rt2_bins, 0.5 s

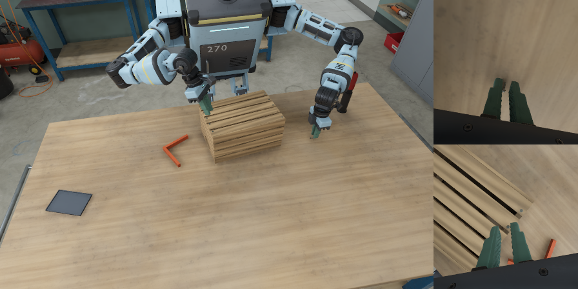R 493 -144 239, 17 30 -94, 86 -50 0, 16. L 500 326 27, 0 0 -100, 100 2 0, 12. Base. Camera 1331 -203 931, -68 7 -73, 15 99 -4

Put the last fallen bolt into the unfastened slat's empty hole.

0 128 128 128 128 128 128 218 128 128 117 128 128 130 228 128 128 128
